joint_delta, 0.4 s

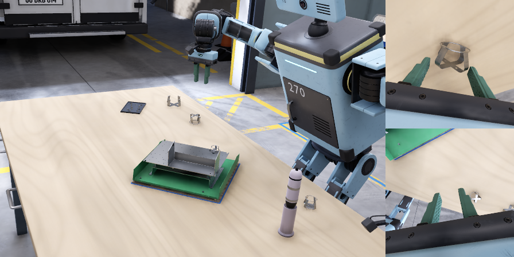R joints 146 73 -110 128 -76 92 20, 375 -328 1031, 0 1 -100, 57 -82 -1, 34. L joints 101 92 -100 86 90 -69 -49, 343 656 824, -4 4 -100, -68 -73 0, 75. Torso joints 428. Base. Camera 1233 1178 1546, -45 -81 -39, -89 46 6

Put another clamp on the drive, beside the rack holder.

L453469472469516575498500 B500500500
